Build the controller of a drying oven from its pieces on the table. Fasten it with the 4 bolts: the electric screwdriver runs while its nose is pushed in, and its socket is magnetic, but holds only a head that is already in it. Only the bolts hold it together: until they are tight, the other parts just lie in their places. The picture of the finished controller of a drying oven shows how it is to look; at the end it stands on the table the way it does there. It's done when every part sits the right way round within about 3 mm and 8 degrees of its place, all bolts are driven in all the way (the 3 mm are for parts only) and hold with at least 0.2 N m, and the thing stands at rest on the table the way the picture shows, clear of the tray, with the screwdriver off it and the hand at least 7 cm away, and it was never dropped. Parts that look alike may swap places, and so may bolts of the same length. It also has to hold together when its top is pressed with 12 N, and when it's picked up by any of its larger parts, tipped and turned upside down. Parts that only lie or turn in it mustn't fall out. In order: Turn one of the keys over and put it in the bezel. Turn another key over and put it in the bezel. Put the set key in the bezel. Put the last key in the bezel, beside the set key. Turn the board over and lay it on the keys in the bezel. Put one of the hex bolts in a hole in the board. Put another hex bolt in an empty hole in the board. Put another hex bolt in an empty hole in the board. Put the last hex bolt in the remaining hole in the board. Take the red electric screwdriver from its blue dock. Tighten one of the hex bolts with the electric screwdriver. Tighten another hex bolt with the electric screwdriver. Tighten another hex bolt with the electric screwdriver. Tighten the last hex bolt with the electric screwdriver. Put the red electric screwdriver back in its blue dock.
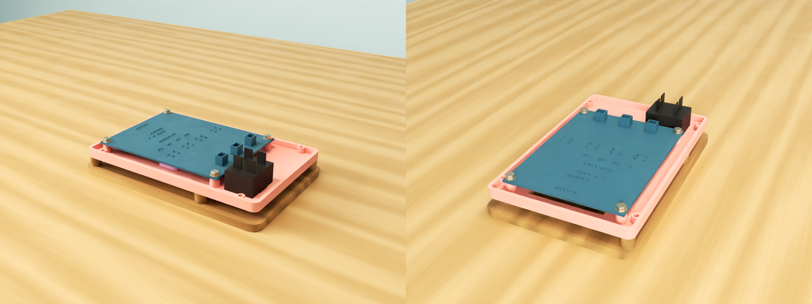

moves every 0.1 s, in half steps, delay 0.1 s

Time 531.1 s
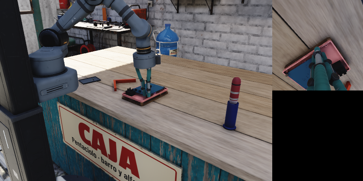C523 R511613499508600502435507424012e460503505

R493502501500578500500
R494502503501570501500
R496502501501550501500
R497502500501530501514
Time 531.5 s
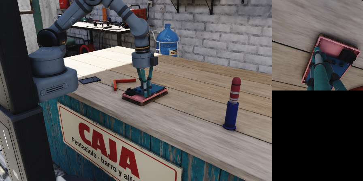C523 R510613499508600498405507469012e458503507

R499502501500516500505
R500500500
hold
hold
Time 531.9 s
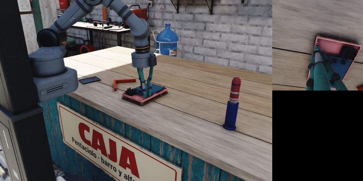C523 R510613499507600497402507479017e458503507

hold
hold
hold
hold
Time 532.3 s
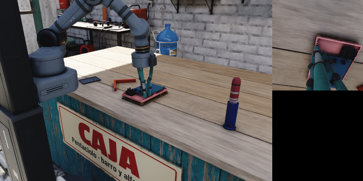C523 R510613499507600497402507479017e458503507

hold
hold
hold
hold
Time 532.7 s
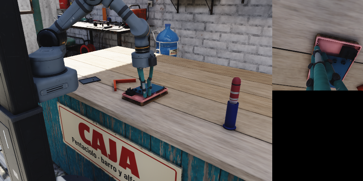C523 R510613499507600497403507479017e458503507

hold
hold
hold
hold
